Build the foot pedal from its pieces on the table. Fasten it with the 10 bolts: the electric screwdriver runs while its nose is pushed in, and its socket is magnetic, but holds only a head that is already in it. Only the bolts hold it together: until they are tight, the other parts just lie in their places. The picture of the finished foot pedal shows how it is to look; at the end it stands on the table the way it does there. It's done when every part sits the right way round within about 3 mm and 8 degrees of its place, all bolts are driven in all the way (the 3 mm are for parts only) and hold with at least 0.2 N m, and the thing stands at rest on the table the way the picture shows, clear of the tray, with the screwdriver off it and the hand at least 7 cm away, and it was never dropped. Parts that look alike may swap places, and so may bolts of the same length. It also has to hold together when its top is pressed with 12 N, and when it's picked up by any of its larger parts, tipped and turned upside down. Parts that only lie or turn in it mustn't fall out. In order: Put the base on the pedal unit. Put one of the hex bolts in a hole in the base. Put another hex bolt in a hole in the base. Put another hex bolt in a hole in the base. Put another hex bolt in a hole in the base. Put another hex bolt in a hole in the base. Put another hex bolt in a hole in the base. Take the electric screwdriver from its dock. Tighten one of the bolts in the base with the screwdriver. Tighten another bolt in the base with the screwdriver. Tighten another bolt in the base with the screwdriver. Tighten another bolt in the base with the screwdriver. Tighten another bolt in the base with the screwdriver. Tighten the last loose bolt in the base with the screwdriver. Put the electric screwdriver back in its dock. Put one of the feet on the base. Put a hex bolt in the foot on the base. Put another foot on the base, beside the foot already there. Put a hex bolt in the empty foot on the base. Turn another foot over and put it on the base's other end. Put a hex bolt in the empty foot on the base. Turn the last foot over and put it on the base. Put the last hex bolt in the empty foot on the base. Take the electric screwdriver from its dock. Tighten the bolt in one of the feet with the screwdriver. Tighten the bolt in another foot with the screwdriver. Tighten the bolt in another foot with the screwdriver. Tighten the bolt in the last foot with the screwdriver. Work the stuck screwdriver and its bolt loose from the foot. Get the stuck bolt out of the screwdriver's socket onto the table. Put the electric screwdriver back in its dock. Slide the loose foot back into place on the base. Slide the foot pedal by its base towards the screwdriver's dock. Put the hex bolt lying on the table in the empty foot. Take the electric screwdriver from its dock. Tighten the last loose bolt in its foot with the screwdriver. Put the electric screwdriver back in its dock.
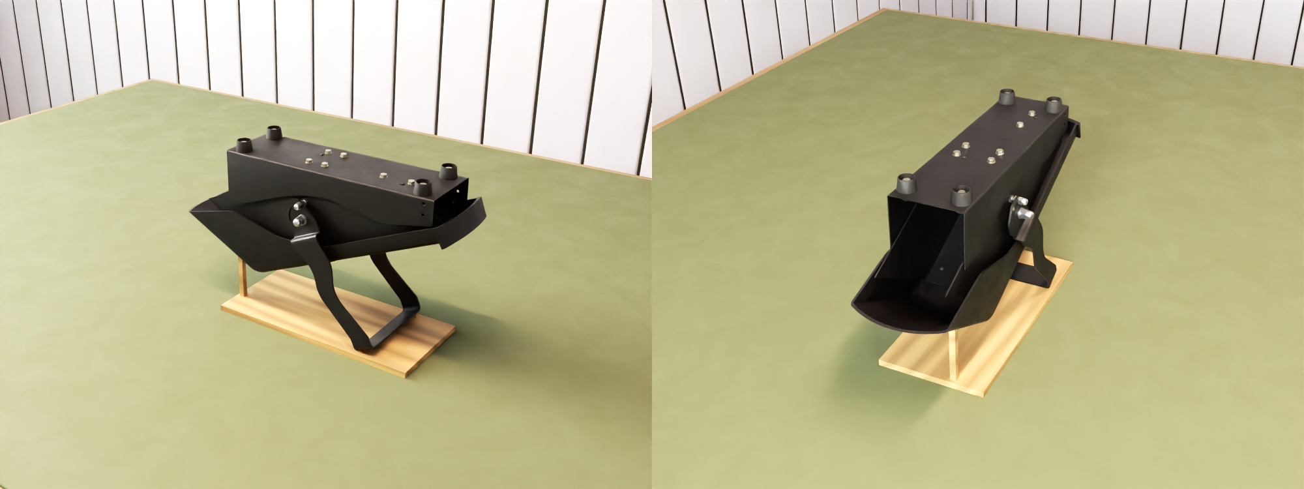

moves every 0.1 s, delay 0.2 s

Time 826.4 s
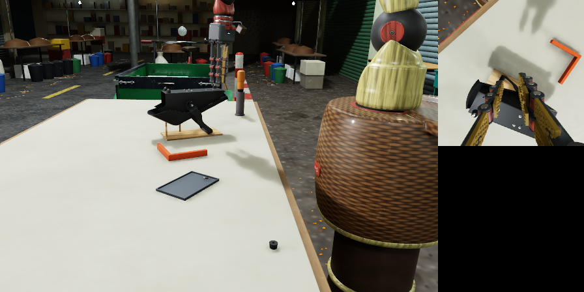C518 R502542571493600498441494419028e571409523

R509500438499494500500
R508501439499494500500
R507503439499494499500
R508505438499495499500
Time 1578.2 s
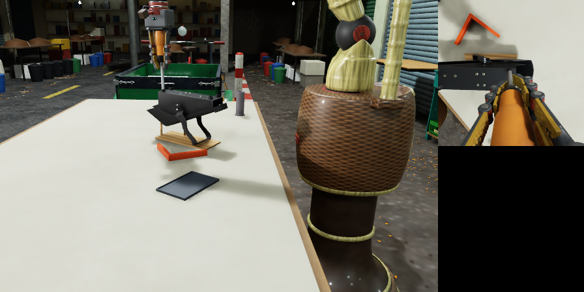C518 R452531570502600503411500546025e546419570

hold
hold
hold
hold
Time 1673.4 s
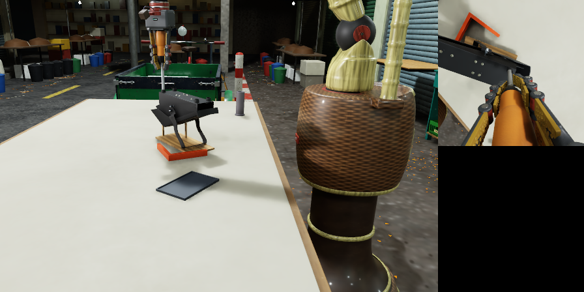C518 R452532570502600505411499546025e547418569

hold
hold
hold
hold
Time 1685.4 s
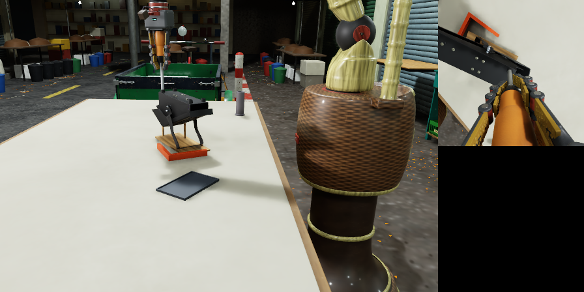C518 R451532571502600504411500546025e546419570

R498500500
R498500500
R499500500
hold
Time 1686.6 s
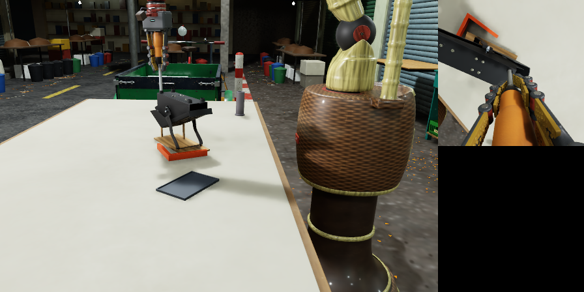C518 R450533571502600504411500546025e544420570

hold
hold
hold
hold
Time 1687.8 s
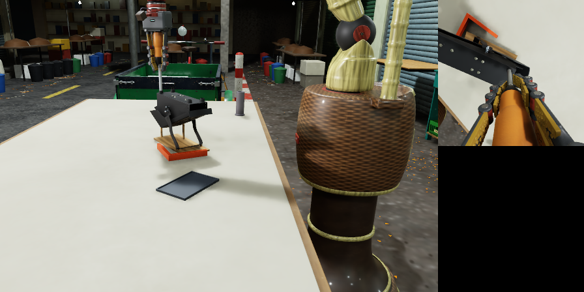C518 R450533571502600504411500546025e544420570

hold
hold
hold
hold
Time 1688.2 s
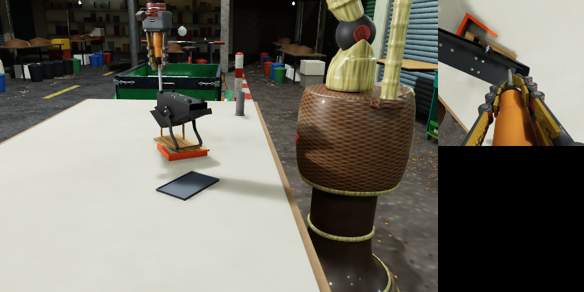C518 R450533571502600505411500546025e544420570

hold
R501499502
hold
R500498502
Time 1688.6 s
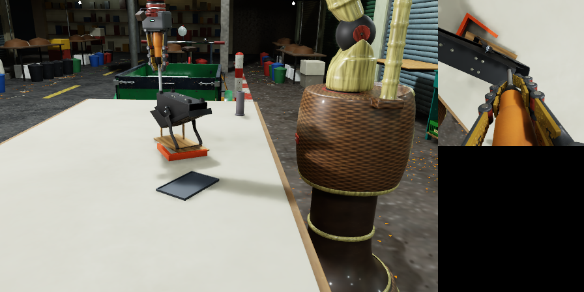C518 R450533571502600504411500546025e544420570

hold
hold
hold
hold
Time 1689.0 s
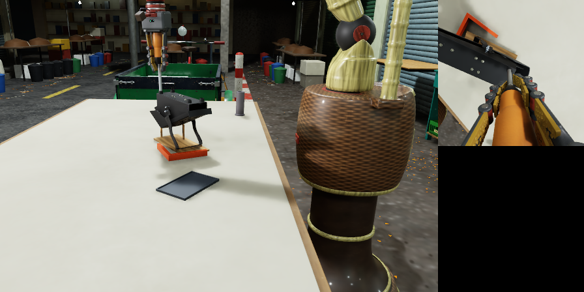C518 R449533571503600504411501546025e544421570

hold
hold
hold
R502498502
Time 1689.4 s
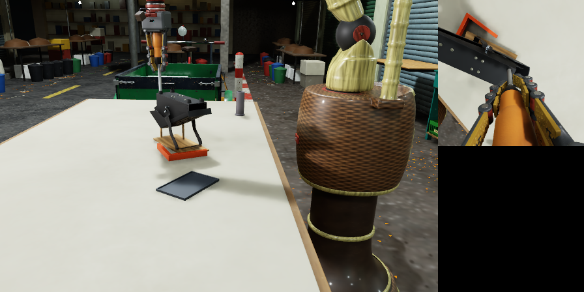C518 R449533571503600504411501546025e544421570

hold
hold
hold
hold
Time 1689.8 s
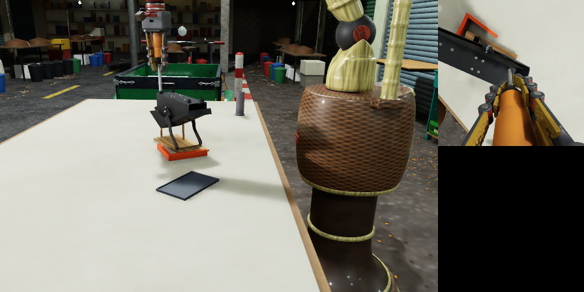C518 R449533571503600504411501546025e544421570

hold
hold
hold
hold
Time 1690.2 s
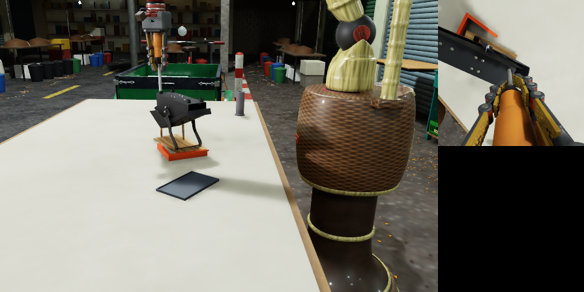C518 R449533571503600504411501546025e544421570

hold
hold
hold
hold
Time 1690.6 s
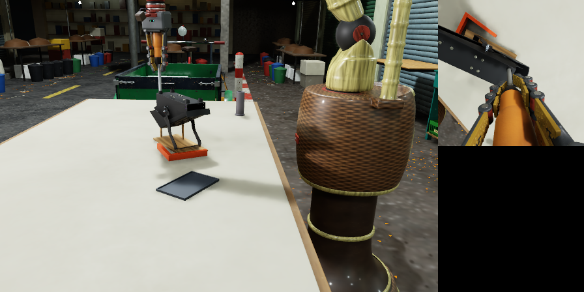C518 R449533571502600505411500546025e544421570

hold
hold
hold
hold
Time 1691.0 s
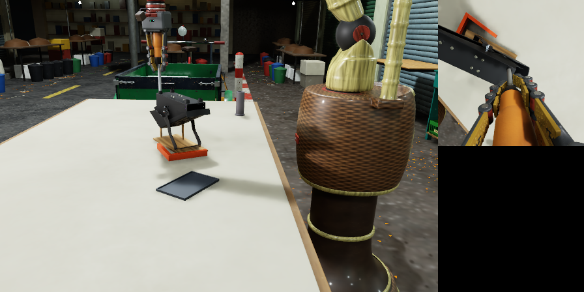C518 R449533571502600504411500546025e544421570

hold
hold
hold
hold
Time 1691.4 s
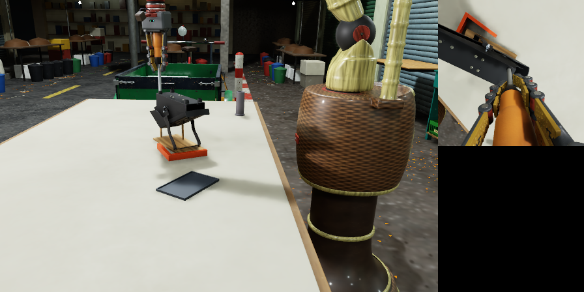C518 R449533571502600504411500546025e544421570

hold
hold
hold
hold
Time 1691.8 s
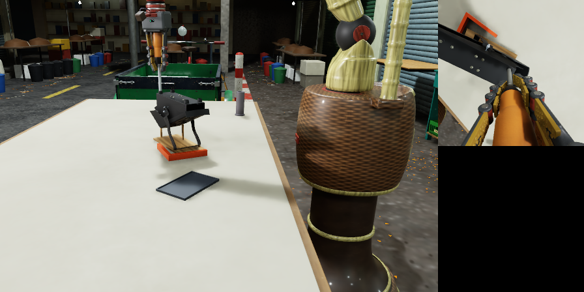C518 R449533571503600504411500546025e544421570

hold
hold
hold
hold
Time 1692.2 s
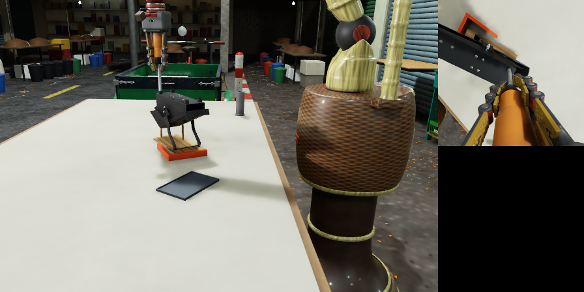C518 R449533571503600504411501546025e544421570

hold
hold
hold
hold
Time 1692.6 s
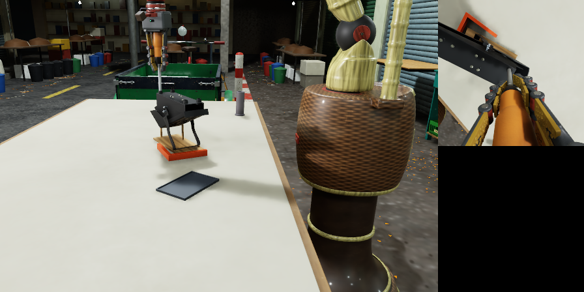C518 R449533571502600505411500546025e544421570

hold
hold
hold
hold
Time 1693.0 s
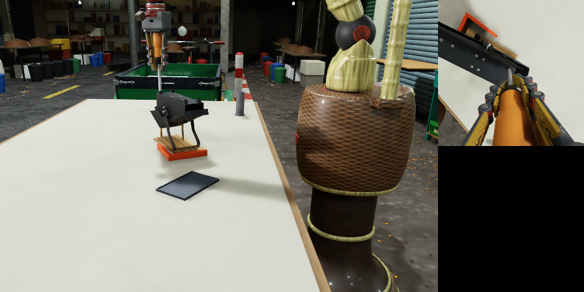C518 R449533571503600504411500546025e544421570

hold
hold
hold
hold
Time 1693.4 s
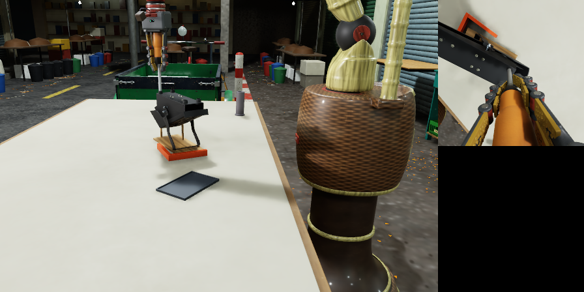C518 R449533571503600504411500546025e544421570

hold
hold
hold
hold
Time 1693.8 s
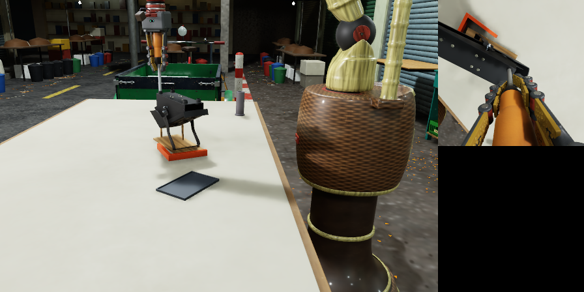C518 R449533571503600504411500546025e544421570

hold
hold
hold
hold
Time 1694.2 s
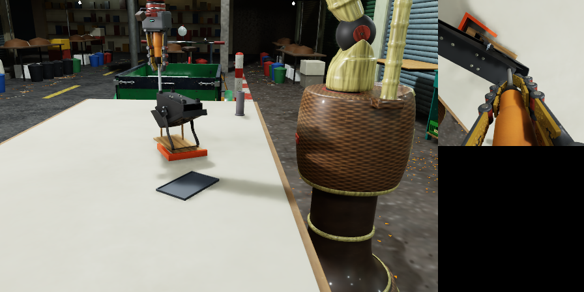C518 R449533571502600504411500546025e544421570

hold
hold
hold
hold
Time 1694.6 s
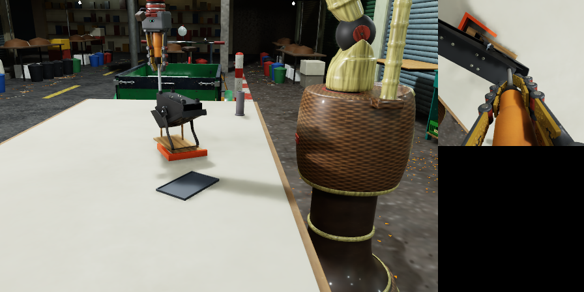C518 R449533572502600504411500546025e544421570

hold
hold
hold
R502496500
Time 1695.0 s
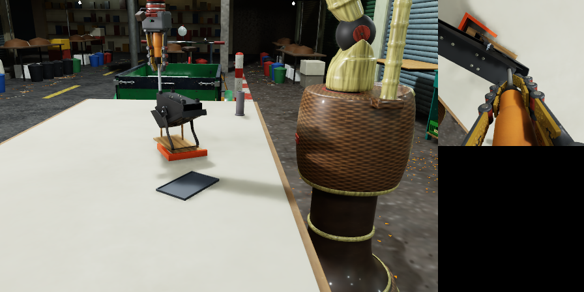C518 R449533571502600504411500546025e544421570

R501495500
hold
R500495500
R500496501
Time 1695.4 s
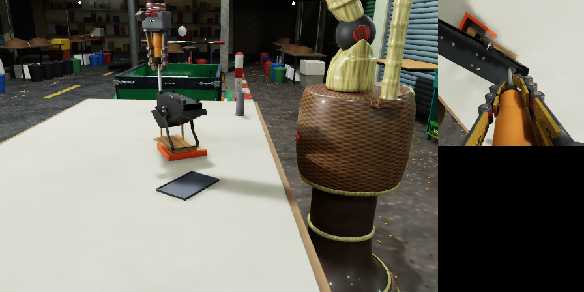C518 R449533572502600505411500546025e544420570

hold
hold
hold
hold
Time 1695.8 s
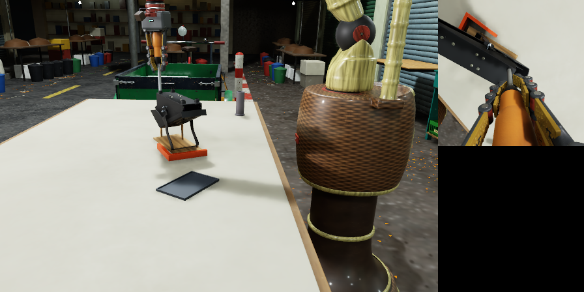C518 R449533572503600505411500546025e544421570

hold
hold
hold
hold
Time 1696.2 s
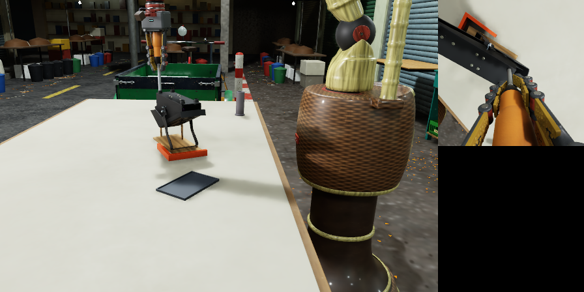C518 R449532572503600505411500546025e544421570

hold
hold
hold
hold
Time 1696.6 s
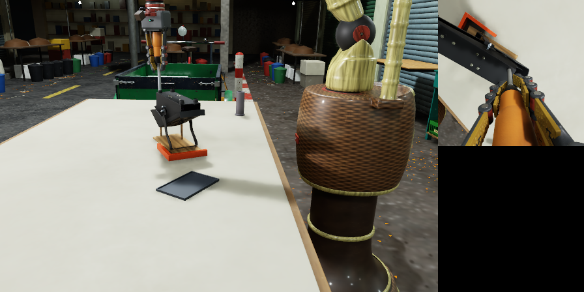C518 R449532572502600505411500546025e544420570

R502497500
hold
hold
hold
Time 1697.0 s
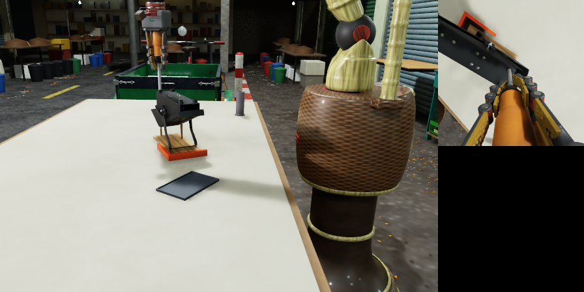C518 R449532572502600505411499546025e544420570

hold
hold
hold
hold
